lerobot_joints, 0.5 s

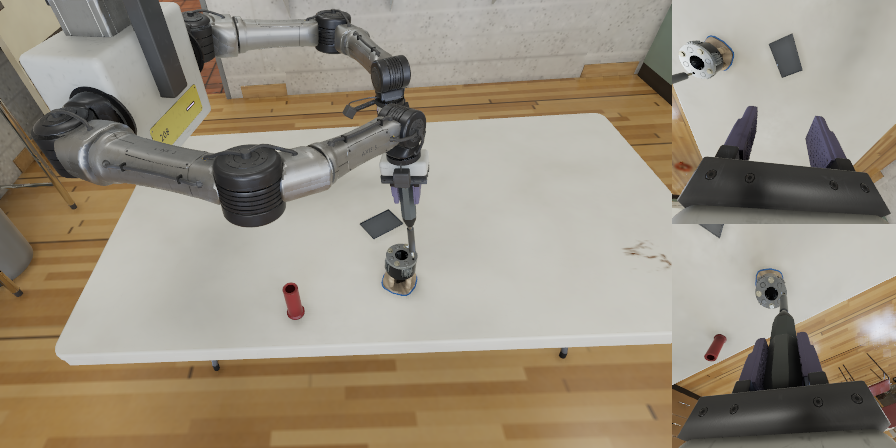R joints 91 14 -99 73 87 -79 -29, 631 -43 330, 14 -1 -99, 99 -3 14, 32. L joints 80 36 -82 94 82 -92 -109, 559 167 328, 0 0 -100, -24 97 0, 60. Torso joints 441. Base. Camera 669 -725 940, -20 67 -72, 97 23 -6
{"right_j1.pos": 91.3, "right_j2.pos": 14.5, "right_j3.pos": -98.7, "right_j4.pos": 72.8, "right_j5.pos": 86.6, "right_j6.pos": -79.0, "right_j7.pos": -29.4, "right_grip.pos": 34, "left_j1.pos": 80.4, "left_j2.pos": 35.5, "left_j3.pos": -82.1, "left_j4.pos": 94.1, "left_j5.pos": 82.4, "left_j6.pos": -92.5, "left_j7.pos": -108.5, "left_grip.pos": 63, "t1.pos": 440.7, "forward.pos": 0.0, "left.pos": 0.0, "turn_left.pos": 0.0}

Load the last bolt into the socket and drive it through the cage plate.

{"right_j1.pos": 90.4, "right_j2.pos": 14.3, "right_j3.pos": -98.9, "right_j4.pos": 71.9, "right_j5.pos": 85.9, "right_j6.pos": -78.3, "right_j7.pos": -29.9, "right_grip.pos": 11, "left_j1.pos": 80.4, "left_j2.pos": 35.5, "left_j3.pos": -82.1, "left_j4.pos": 94.0, "left_j5.pos": 82.4, "left_j6.pos": -92.5, "left_j7.pos": -108.6, "left_grip.pos": 64, "t1.pos": 440.8, "forward.pos": 0.1, "left.pos": -0.1, "turn_left.pos": 0.0}
